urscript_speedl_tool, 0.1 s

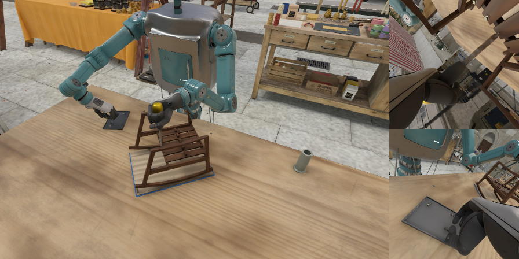R -404 645 831, -3 98 18, 99 6 -15, 0, tips 18 36 106, 19 58 108, 6 44 74. L -117 422 515, -11 4 -99, 99 1 -11, 0, tips 35 -63 103, 20 -36 70, 5 -35 68. Base. Camera 678, 1 65 76, 100 -1 0

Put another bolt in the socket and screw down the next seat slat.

speedl(in_tool([0.000, 0.000, 0.000, 0.00, 0.00, 0.00]), a=5) # right
rq_move(253) # right
set_thumb([0.000, 0.000, 0.000]) # right
set_index([0.000, 0.000, 0.000]) # right
set_middle([0.000, 0.000, 0.000]) # right
speedl(in_tool([0.000, 0.000, 0.000, 0.00, 0.00, 0.00]), a=5) # left
rq_move(255) # left
set_thumb([0.000, 0.000, 0.000]) # left
set_index([0.000, 0.000, 0.000]) # left
set_middle([0.000, 0.000, 0.000]) # left
set_base([0.000, 0.000, 0.00])
